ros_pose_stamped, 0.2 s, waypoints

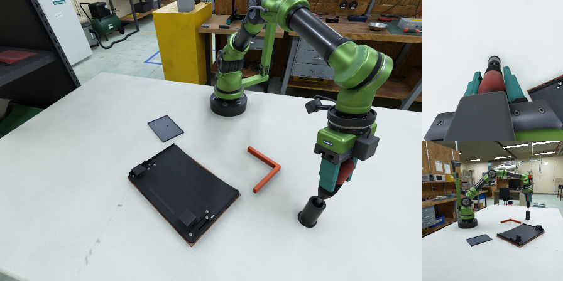R 575 -103 190, 24 0 -97, 0 -100 0, 41. Camera 678 -441 542, -65 33 -69, 47 88 -2
pose: {position: {x: 0.5746, y: -0.1027, z: 0.1895}, orientation: {x: 0.993, y: 0.001, z: 0.122, w: 0.002}}
gripper: {position: 0.0407}

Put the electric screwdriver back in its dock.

pose: {position: {x: 0.5736, y: -0.1031, z: 0.1704}, orientation: {x: 0.993, y: 0.001, z: 0.121, w: 0.001}}
gripper: {position: 0.0307}
